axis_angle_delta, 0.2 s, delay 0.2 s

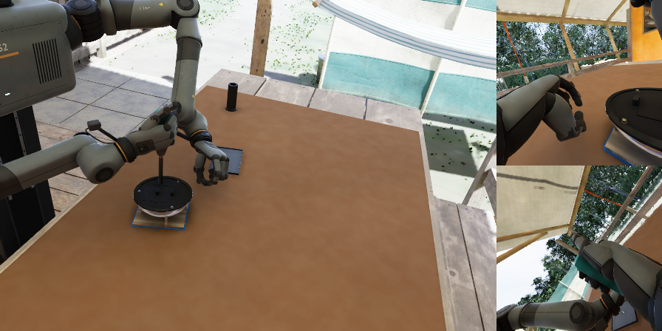R 468 123 1018, -24 93 29, 97 20 14, 0, tips 71 93 78, 24 39 90, 6 28 77, -12 28 72. L 583 145 816, 32 -56 -76, -89 8 -44, 1, tips 17 -34 107, 25 -59 109, 6 -44 75, -13 -40 67. Base. Camera 1050 -610 1478, -36 76 -55, 87 48 10

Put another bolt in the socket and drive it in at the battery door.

right position: 0.0 0.0 -0.6; rotation: 0.19 0.97 -0.18 0.7; thumb: -0.5 0.2 0.1; index: 0.0 -0.1 -0.8; middle: 0.0 0.1 -0.7; ring: 0.0 0.2 -0.5
left position: 0.1 0.0 0.0; gripper: 0.1; thumb: 0.0 0.0 0.0; index: 0.0 0.0 0.0; middle: 0.0 0.0 -0.1; ring: 0.0 0.0 -0.1
base: 0.0 0.0 0.0
